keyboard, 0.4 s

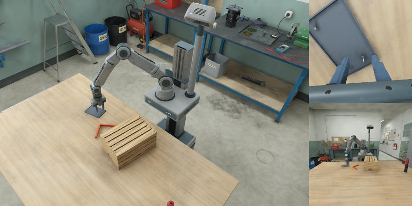R -416 1315 1324, 0 100 0, 81 0 58, 44. Base. Camera 1351, 1 68 73, 100 -2 0

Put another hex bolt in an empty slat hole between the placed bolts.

> d1 f3 w4 x23
